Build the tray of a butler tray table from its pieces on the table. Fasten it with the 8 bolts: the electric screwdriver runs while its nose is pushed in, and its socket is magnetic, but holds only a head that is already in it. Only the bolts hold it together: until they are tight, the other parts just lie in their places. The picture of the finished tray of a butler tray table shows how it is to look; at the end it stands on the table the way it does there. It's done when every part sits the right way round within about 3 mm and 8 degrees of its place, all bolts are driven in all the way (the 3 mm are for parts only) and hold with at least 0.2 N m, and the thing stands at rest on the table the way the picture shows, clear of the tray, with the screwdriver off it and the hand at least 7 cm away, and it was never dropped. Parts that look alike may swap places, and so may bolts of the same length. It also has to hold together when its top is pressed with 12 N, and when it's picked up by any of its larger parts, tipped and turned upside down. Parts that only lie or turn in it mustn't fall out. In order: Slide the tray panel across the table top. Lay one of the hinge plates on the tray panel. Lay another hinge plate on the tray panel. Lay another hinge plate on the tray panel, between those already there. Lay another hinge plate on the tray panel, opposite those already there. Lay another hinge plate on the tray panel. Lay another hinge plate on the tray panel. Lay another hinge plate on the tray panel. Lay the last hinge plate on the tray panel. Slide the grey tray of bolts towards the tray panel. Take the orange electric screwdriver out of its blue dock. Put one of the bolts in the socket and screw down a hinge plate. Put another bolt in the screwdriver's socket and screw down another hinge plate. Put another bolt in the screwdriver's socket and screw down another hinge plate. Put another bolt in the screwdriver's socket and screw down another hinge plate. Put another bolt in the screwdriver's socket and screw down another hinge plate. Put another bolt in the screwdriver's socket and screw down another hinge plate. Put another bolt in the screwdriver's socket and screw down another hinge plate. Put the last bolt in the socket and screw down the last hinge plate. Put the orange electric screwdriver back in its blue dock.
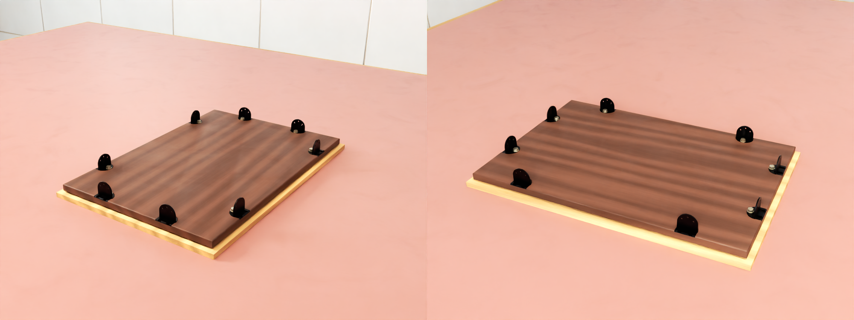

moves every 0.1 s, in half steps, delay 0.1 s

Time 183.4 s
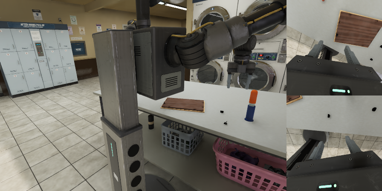C519 R617560438500600500592500460070e631471382 L533559550500600499592500461070e483470579

hold
hold
hold
hold
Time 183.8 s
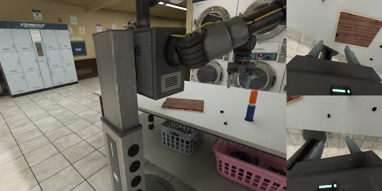C519 R617560438500600500592500460070e631471382 L534559550500600499592500461070e483470579

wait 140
R502502500500502500464
R509508496500508500500
R521518491500518500500
R538532487500532500500
R554544486500544500500
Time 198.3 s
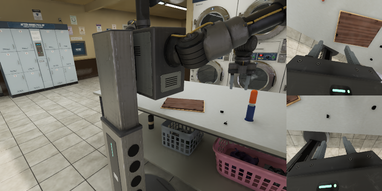C519 R619562438500600500589500455046e632473381 L533559550500600499592500461070e483470579

R570552482500558500500
R579558478500566500500
R585562475500568500500
R586564473502570500500e508544482
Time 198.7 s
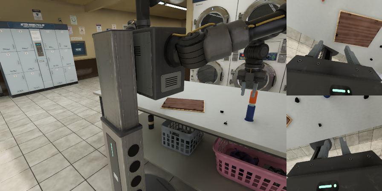C519 R632572434500600500567500426034e634482377 L534559550500600499592500461070e483470579

R586564473502570498500
R586564473500570498500
R585564477500570498500
R585564479500570498500
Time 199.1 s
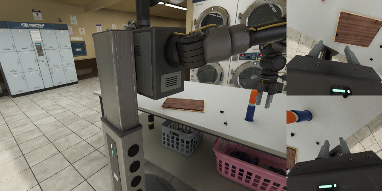C519 R649585429499600500525500403034e636491375 L533559550500600499592500461070e483470579

R587564479500568498500
R591564478500570500500
R589562478502570498500
R584558479502568498500
